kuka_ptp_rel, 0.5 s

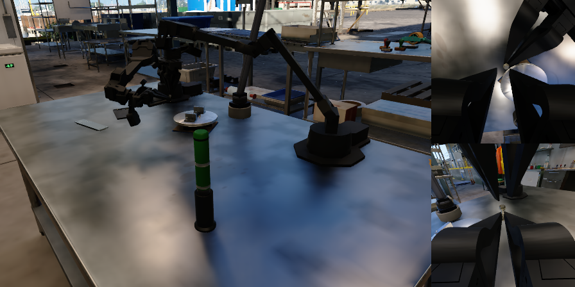R joints 38 55 50 80 95 74, 370 21 147, -69 71 -15, 71 70 1, 3. L joints 56 40 37 0 103 41, 358 33 185, 0 0 -100, -26 -97 0, 17. Camera 915 945 438, -58 -71 -40, -77 64 -3

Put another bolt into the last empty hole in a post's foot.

R: PTP_REL {A1 0.65, A2 -0.03, A3 0.17, A4 0.27, A5 -0.51, A6 0.18}
R: GRIP(0.0)
L: PTP_REL {A1 0.00, A2 0.04, A3 0.45, A4 0.01, A5 -0.39, A6 -0.17}
